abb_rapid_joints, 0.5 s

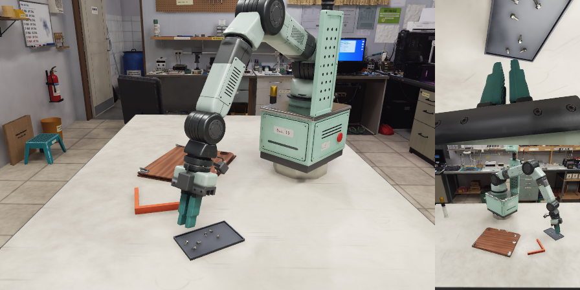R joints -95 61 1 85 6 14 -13, -64 589 63, -6 32 -94, -98 -21 0, 12. Camera -596 1012 487, 67 -66 -33, -70 -72 1
MoveAbsJ [-94.8,61.3,0.7,85.3,6.4,14.4,-12.9], vmax, fine, tool0;
g_MoveTo 12.1;

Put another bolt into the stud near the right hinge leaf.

MoveAbsJ [-94.4,61.7,1.5,84.4,6.1,13.8,-13.6], vmax, fine, tool0;
